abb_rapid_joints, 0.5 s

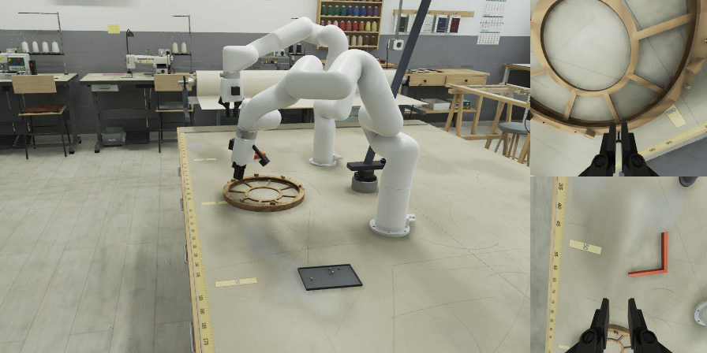R joints 27 -12 -39 126 -8 63 68, 469 -431 231, 0 0 -100, -97 -25 0, 24. L joints -3 31 45 114 -38 37 -155, 498 -29 86, 16 -11 -98, 64 77 2, 6. Camera 728 1462 645, -20 -91 -35, -98 21 2
T_ROB_R: MoveAbsJ [27.2,-11.9,-38.6,126.4,-8.2,63.1,68.1], vmax, fine, tool0;
T_ROB_R: g_MoveTo 24.0;
T_ROB_L: MoveAbsJ [-3.1,31.0,45.3,114.2,-37.7,37.2,-154.5], vmax, fine, tool0;
T_ROB_L: g_MoveTo 6.2;

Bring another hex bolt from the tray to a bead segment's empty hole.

T_ROB_R: MoveAbsJ [27.2,-11.9,-38.7,126.4,-8.1,63.1,68.0], vmax, fine, tool0;
T_ROB_L: MoveAbsJ [4.2,37.9,42.6,112.1,-49.5,24.8,-156.5], vmax, fine, tool0;
T_ROB_L: g_MoveTo 0.4;
